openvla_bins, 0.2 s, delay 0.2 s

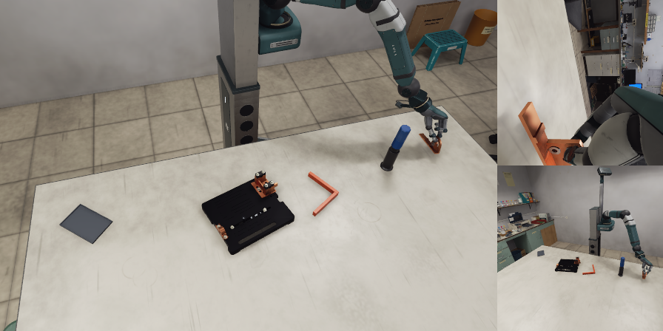R 724 -104 1367, 13 98 17, 98 -15 12, 0, tips 15 39 124, 17 53 125, 7 45 63. Base. Camera 1047, 0 -65 -76

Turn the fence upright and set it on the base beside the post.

128 128 128 128 128 128 1 129 127 128 128 128 128 128 128 128 128 128 128
